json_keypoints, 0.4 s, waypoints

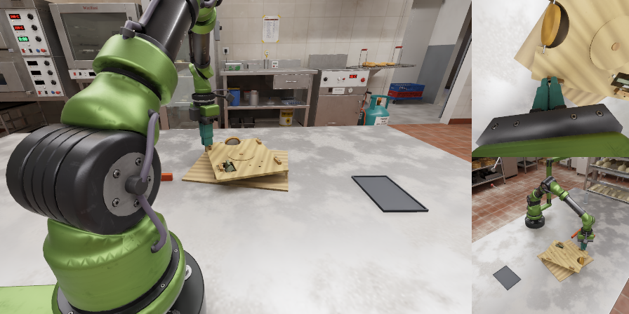R 497 -46 58, 1 0 -100, -79 -61 0, 6. Camera -174 -122 314, 90 -2 -43, -3 -100 -1
{"arm": {"points": [495.8, -46.4, 177.7, 507.0, -38.5, 57.8, 486.4, -54.5, 57.7]}}

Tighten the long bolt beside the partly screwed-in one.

{"arm": {"points": [497.8, -46.1, 177.8, 510.3, -42.6, 57.8, 486.8, -49.9, 57.7]}}
